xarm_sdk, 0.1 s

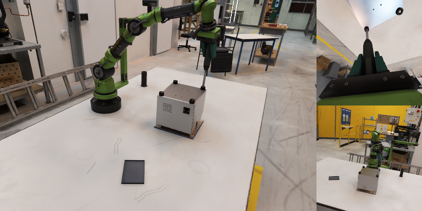R 509 146 352, 9 35 -93, -97 26 1, 33. Camera 752 -830 563, -40 80 -45, 88 47 5
arm.set_servo_cartesian([508.8, 146.3, 352.3, 179.7, 21.3, -105.0])
arm.set_gripper_position(302)

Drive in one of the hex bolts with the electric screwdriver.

arm.set_servo_cartesian([510.2, 145.6, 348.8, 179.7, 21.0, -105.0])
arm.set_gripper_position(4)
